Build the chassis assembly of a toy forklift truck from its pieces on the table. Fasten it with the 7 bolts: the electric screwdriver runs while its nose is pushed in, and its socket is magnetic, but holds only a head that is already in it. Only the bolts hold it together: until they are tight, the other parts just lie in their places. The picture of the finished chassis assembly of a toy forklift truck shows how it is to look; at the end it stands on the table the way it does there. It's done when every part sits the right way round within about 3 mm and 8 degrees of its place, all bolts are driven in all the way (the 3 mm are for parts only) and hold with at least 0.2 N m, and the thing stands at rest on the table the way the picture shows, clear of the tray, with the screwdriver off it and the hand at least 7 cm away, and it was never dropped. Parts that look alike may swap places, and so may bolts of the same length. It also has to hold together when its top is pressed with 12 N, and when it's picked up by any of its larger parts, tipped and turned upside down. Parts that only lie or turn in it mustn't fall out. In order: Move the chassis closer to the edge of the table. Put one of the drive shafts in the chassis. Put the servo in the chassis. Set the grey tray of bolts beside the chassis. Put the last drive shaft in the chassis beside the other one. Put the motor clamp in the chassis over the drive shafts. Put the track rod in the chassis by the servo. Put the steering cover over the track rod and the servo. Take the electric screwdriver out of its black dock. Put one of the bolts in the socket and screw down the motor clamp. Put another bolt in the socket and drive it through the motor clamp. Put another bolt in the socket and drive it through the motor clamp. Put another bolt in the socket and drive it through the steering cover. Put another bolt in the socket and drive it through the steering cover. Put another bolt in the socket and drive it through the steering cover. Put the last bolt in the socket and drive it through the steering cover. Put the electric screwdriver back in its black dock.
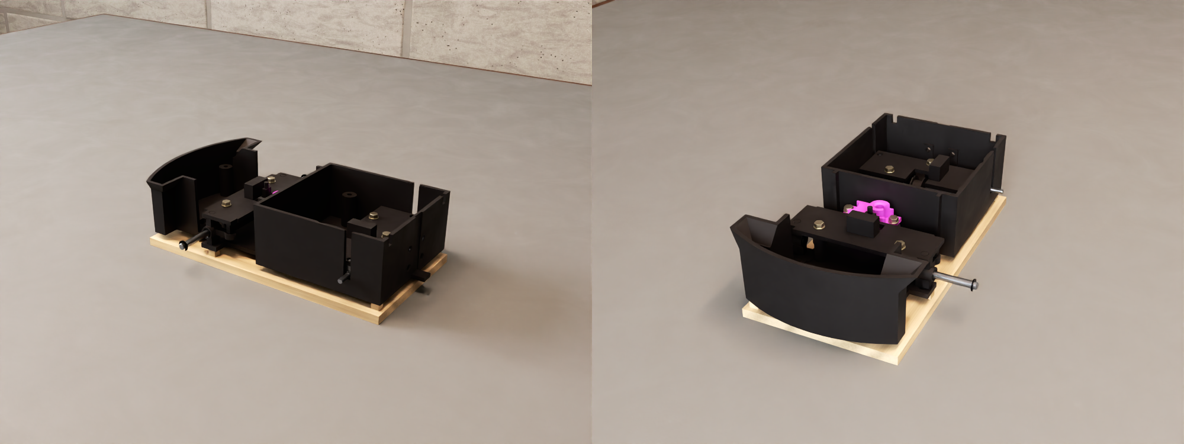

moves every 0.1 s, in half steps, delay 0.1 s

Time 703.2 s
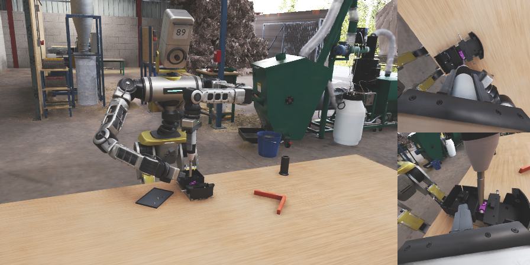C516 R486643583556546569578500438000e402609592 L495609577500600499467499405036e550560624

R479480478508518537509 L498488500
R479494480511530553500
R479502480511536559500
R480506482511538559500
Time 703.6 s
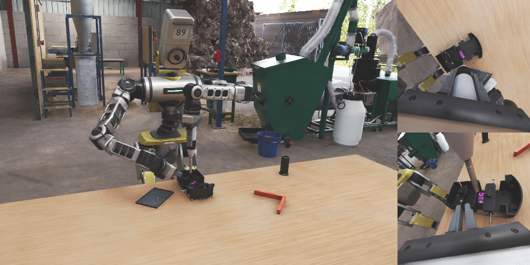C516 R481640578550560563559529425008e398603589 L495606577500600500467499405036e550559624

R480506484510542557500
R480506484510546555500 L502496502500508502500
R480504482507548554500 L503494503497520507500
R482504481505550552500 L504492507493536514500
